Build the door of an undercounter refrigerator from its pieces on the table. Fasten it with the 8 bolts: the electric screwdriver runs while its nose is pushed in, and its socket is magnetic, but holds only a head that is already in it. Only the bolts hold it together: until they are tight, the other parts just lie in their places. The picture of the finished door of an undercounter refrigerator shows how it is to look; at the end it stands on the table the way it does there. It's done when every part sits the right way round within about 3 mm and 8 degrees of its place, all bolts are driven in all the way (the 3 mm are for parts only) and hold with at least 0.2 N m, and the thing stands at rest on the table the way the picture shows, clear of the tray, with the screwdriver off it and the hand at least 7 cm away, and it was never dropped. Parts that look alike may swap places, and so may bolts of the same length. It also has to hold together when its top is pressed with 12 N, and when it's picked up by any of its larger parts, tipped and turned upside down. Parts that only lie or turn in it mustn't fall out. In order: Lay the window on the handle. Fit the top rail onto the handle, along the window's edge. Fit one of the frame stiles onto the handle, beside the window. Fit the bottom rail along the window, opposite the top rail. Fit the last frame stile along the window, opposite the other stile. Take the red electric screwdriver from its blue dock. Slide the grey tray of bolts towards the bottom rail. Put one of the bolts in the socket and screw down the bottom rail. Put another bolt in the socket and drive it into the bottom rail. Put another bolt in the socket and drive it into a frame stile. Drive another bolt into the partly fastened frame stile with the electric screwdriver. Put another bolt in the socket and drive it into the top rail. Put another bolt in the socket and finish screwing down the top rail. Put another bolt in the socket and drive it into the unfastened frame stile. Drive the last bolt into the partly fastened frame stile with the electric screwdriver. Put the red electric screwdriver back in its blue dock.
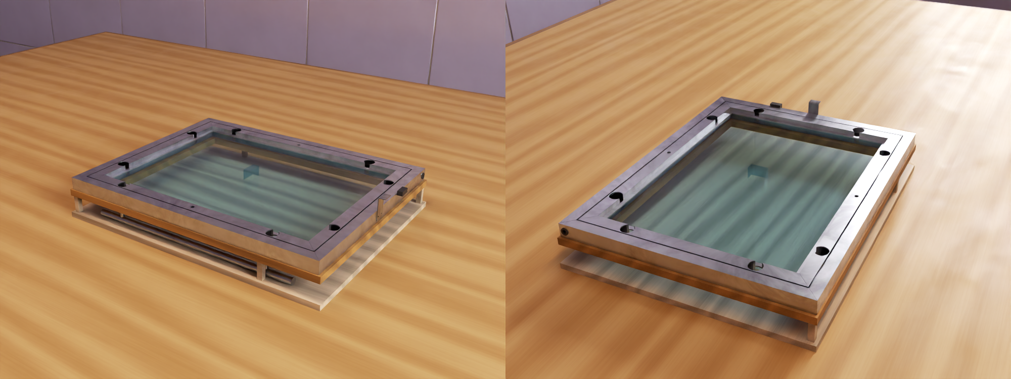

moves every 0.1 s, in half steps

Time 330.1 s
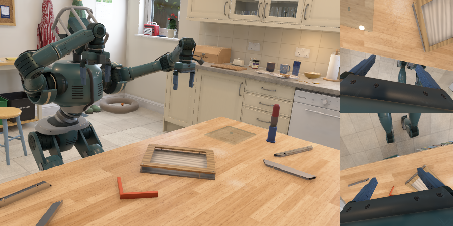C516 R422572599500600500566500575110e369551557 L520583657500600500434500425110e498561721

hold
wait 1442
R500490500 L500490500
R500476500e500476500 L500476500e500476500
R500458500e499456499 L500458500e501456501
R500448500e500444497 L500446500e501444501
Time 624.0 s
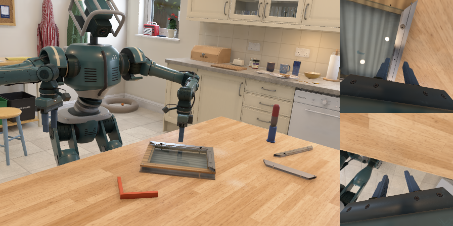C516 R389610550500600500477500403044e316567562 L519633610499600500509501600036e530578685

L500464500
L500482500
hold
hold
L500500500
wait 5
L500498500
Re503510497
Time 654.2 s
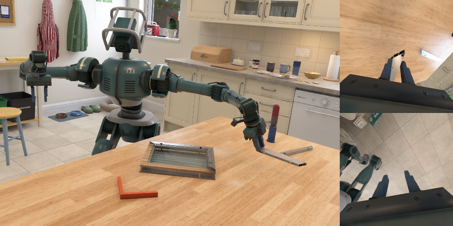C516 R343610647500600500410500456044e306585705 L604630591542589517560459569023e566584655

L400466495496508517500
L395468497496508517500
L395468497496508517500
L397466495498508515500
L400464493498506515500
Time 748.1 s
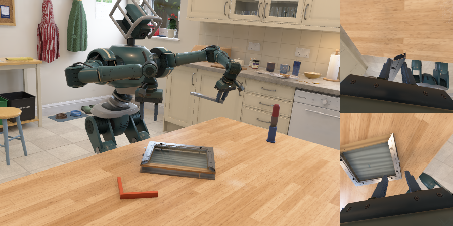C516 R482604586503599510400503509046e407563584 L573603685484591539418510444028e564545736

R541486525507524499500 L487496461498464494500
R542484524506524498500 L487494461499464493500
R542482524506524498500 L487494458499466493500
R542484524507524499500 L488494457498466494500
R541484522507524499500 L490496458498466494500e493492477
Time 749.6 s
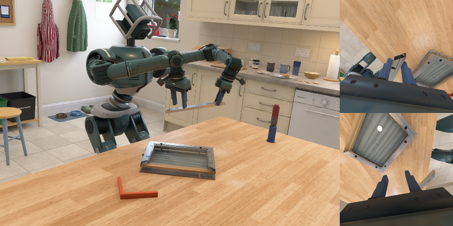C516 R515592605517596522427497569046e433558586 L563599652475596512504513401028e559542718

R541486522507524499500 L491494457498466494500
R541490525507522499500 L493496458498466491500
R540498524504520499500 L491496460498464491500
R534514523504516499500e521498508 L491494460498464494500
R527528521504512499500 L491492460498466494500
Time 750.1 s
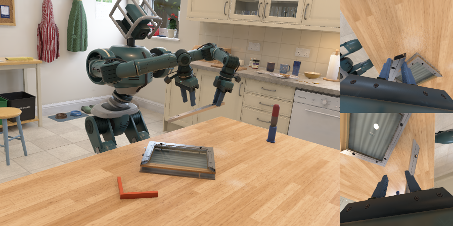C516 R526591611522595524442494581046e441557589 L561597642480598502536510407028e556540713

R518534514501506499500 L492494464498468494500
R511534509 L491496468499474496500
R507526507 L494496478499480499500
R504516504 L498496486499488499500
L499498493
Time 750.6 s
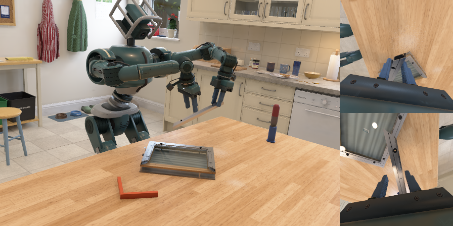C516 R529598613523594524444493582046e443560590 L559596634483599497556507417028e553539709

R500502500
hold
hold
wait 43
R500502500
R500508503
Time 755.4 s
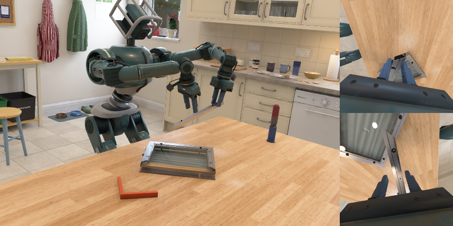C516 R529598613523594524444493582046e443560590 L559596634483599497556507417028e553539709

R502518506
R504526507500502500500
R504528507
R505524506499500499500
R505520506
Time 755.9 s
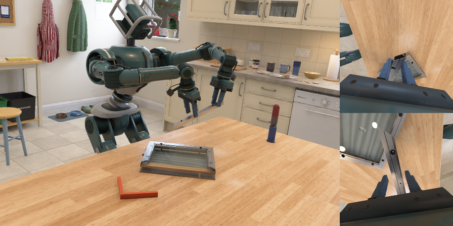C516 R530605615524594523444494583046e443563590 L559596634483599497556507417028e553539709

R504516504
R501510501
R503504500
hold
R500500500
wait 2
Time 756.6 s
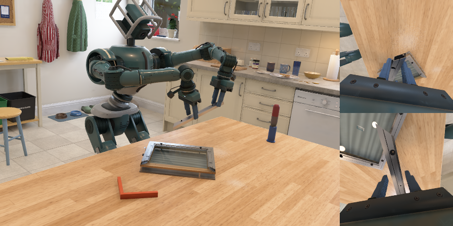C516 R530607615524594523444494583046e443564590 L559596634483599497556507417028e553539709

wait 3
R500500500500500500460
R500500500500500500460
R500500500500500500460
R500500500500500500467
hold
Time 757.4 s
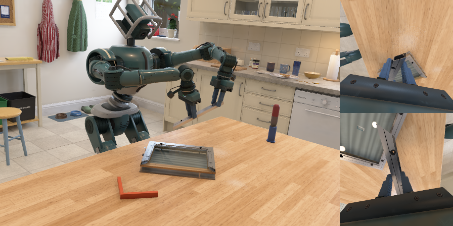C516 R530607615524594523444494583024e443564590 L559596634483599497556507417028e553539709

hold
hold
hold
L500500500500498500500
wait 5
L501500499499498499516
hold
L500500500500500500500
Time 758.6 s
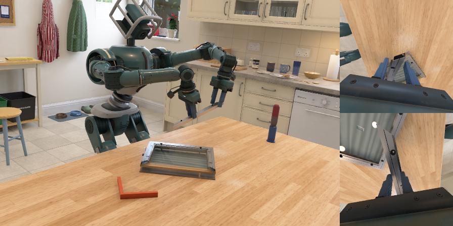C516 R530607615524594523444494583024e443564590 L559596634484599496556506418044e553539709

hold
hold
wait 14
L501492501
L503480503e494486500
L507462505
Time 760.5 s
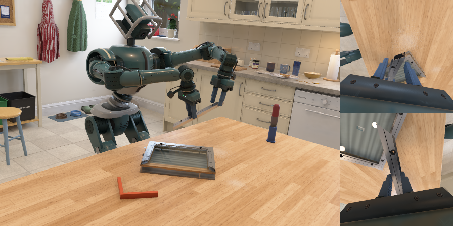C516 R530607615524594523444494583024e443564590 L559594634484599497556507418044e553538709

L509446508
R499492499 L510454529500500497500
R496482496 L505476557
R487480479500506503500 L501502582502498496500
R477486456497514505500 L499520595500500494500e527484597
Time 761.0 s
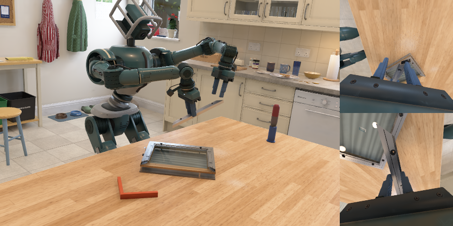C516 R529604614524595522445494583024e443563589 L561586645486599497557505418044e556533720

R470506430495522510500 L497530596500500494500
R465528416494526514500 L498532598502500496500
R467540409495530515500 L501532598503500495500
R467540409492532515500 L501532598503500495500e507506593
R466538410492532515500 L500530596503500495500
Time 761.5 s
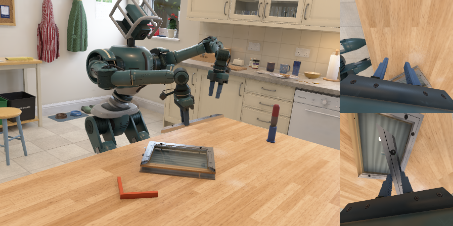C516 R521610592517598513468493594024e436563587 L561595671492600497557503418044e560533747

R464540411492530515500 L499530595502500496500
R464542409494530514500 L499532595502500496500
R464542409492530515500 L500534596503500495500
R466540413492530515500 L498534598503500495500
R468540419492528512500 L500536596503500495500e482560594
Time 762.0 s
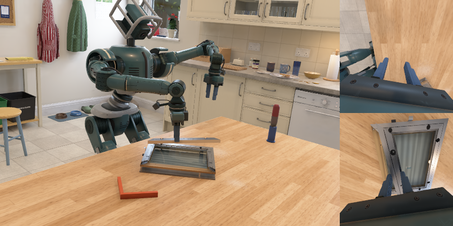C516 R511621569505600503496497600024e436565587 L561603696497600498557501418044e559541771

R477540435494522508500 L499532589502500496500
R486544457495514507500 L497528581502500496500
R493544477498508504500 L496520559502500496500
R496546490499504501500 L498514540
R499542496 L500506521501500499500
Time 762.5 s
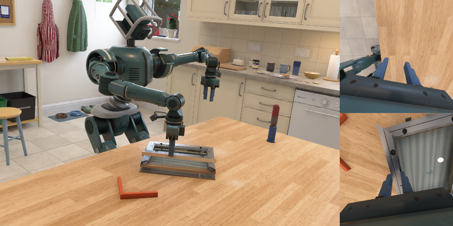C516 R507632558500600500509500600024e438570588 L560610715500600499557499418044e553554789

R500534497 L499502508
R501520499
R500508500
hold
hold
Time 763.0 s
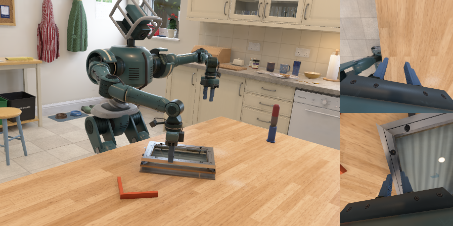C516 R507637558500600500508500600024e439573588 L560610716501600499557499418044e552555790

R500500500
hold
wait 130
R500504497
R500508494500498500500
R500512497
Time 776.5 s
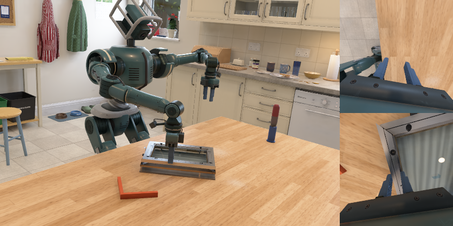C516 R507639557500600500508500600024e439573589 L560610716501600499557499418044e552555790

R501512499
R500512500
R500508500
R500504503
R500500506
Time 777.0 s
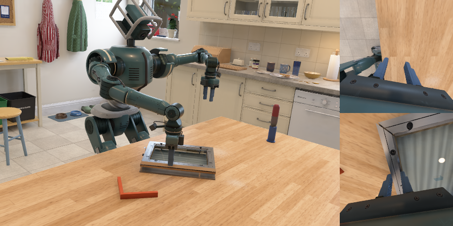C516 R507641558500600500508500600024e440574589 L560610716501600499557499418044e552555790

R500500506501498501500
R500500506
R501500507
hold
R501500507500498500500
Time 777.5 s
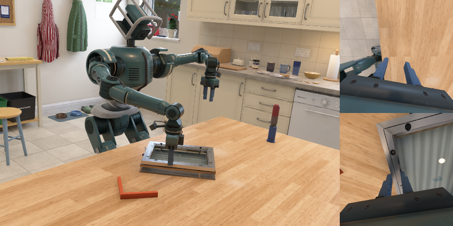C516 R507641558500600500508500600024e439574589 L560610716501600499557499418044e552555790

hold
hold
R501502504
R501502501
hold
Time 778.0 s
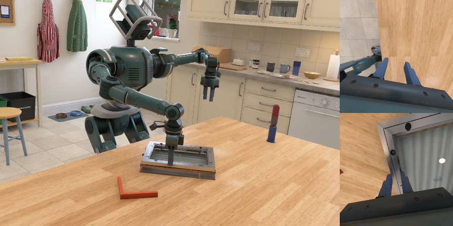C516 R507641558500600500508500600024e439574589 L560610716501600499557499418044e552555790

R501500499
R500502497500500500500
hold
R500502500
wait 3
R499502499
hold
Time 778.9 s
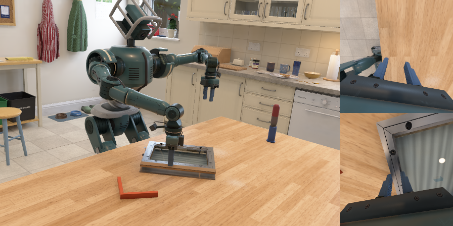C516 R507642558500600500508500600024e440575589 L560610716501600499557499418044e552555790

R500502497
R501502499
R503502500
hold
R501504501
R501504504
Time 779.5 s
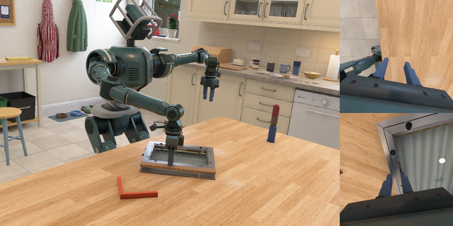C516 R507642558500600500508500600024e440575589 L560610716501600499557499418044e552555790

hold
R500504503
hold
R500506500
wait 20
R499506501
hold
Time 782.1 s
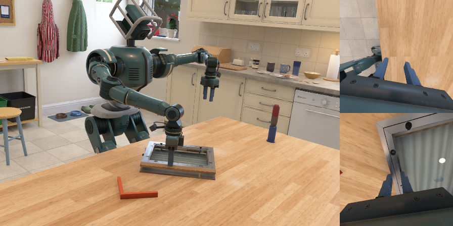C516 R507642558500600500508500600024e440575589 L560610716501600499557499418044e552555790

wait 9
R500504500
R500500500501500501515
R500500500501500501513
hold
hold
hold
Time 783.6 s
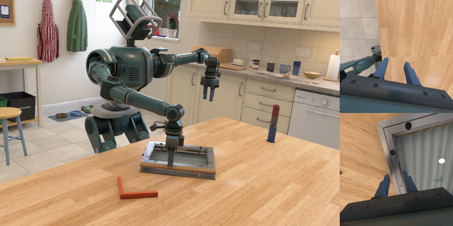C516 R507642558499600500508500600037e440575589 L560610716501600499557499418044e552555790

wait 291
R500492500
R500482500
R496464501500498500500
R493446504500496500500
R480438510500488500500
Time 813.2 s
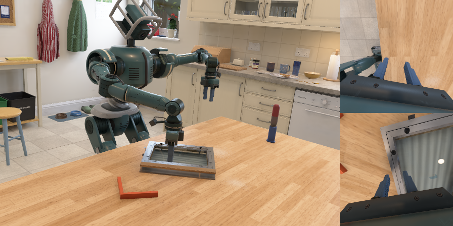C516 R506635559499600500506500600037e438571588 L560610716500600499557499418044e552555790

R462442518500478500500
R446450524500468500500e432468480
R438456526500464500500 Le500506500
R436462527501464499500e426480488
R435468529501464501500 Le500514500
